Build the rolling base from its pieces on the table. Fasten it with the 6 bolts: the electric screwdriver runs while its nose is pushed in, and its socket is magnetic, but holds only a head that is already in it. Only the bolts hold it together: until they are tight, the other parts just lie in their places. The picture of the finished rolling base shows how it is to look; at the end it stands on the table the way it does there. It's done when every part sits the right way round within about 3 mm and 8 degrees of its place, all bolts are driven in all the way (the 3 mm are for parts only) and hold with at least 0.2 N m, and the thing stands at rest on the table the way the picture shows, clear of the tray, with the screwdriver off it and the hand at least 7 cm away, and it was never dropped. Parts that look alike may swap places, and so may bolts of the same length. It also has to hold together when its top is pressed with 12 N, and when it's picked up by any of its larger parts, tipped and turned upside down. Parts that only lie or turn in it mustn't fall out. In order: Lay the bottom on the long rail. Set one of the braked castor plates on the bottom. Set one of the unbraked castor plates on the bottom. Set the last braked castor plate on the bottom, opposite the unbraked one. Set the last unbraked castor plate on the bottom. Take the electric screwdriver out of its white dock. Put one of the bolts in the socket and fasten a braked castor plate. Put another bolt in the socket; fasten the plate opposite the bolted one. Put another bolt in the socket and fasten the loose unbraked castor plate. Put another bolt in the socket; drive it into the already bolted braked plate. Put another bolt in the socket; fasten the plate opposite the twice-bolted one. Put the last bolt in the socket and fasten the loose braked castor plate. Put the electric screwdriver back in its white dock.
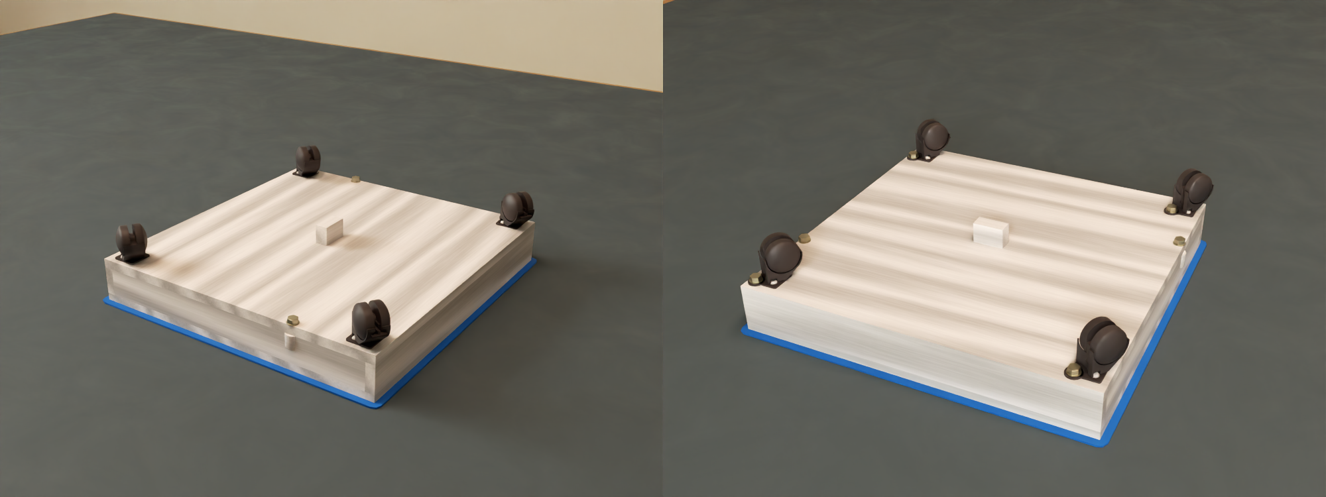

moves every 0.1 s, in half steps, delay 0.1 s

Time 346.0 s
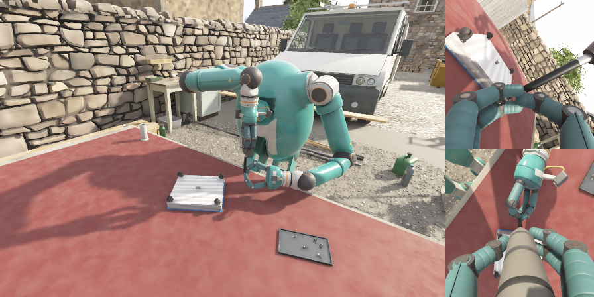C525 R525584436500600499520499402025t500479645i512520646m488521646e470537486 L525617438402499517510415553000t500504629i512496630m488497630e642616473

R501500499499466499500
R500500500499468499500
R500500500500468500500
R500498500500468500500
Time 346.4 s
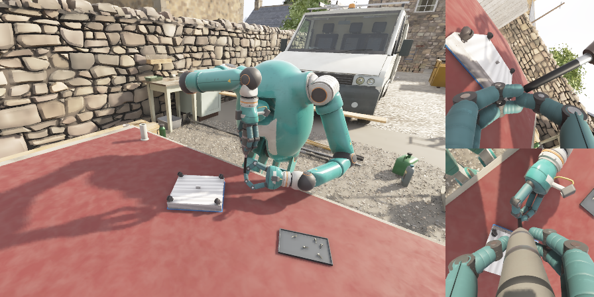C525 R525585436501600499546499411025t500479645i512520646m488521646e470538486 L525617438402500517510415553000t500504629i512496630m488497630e642616473

R500498500499468501500
R500500500497472500500
R500500500499490499500
R500498500500512500500
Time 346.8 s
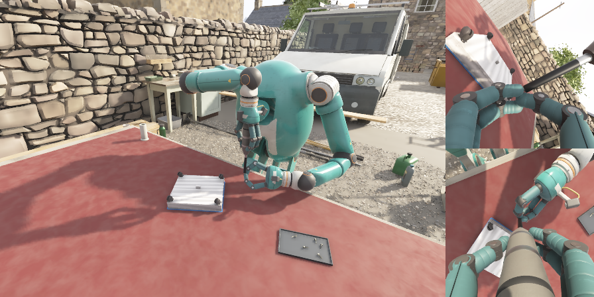C525 R525585436501600499562499421025t500479645i512520646m488521646e469538486 L525617438402500517510415553000t500504629i512496630m488497630e642616473

R500498500500526500500
R500500500500528500500
R500500500
R500498500500506500500
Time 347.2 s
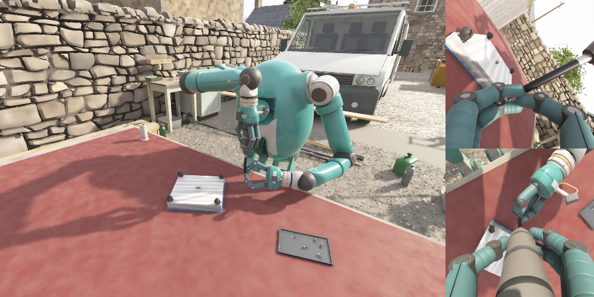C525 R525585436501600499548499412025t500479645i512520646m488521646e470538486 L525617438402499518510415552000t500504629i512496631m488497630e642616473

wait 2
Li500503498
Lt500498499i500502499m500501499
Lt500499499
L500504500i500501500m500501500
